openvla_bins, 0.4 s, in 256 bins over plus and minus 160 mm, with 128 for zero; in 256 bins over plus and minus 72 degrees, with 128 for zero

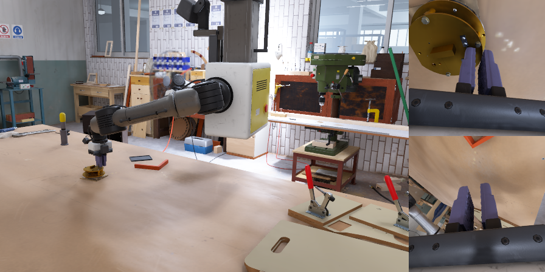R -181 -139 1934, -18 90 -38, 62 41 67, 14. L -480 127 1660, -1 98 22, 70 -15 70, 9. Base. Camera 557, 1 -98 -22

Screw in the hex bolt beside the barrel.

128 128 128 128 128 128 37 128 126 128 128 128 128 26 128 128 128
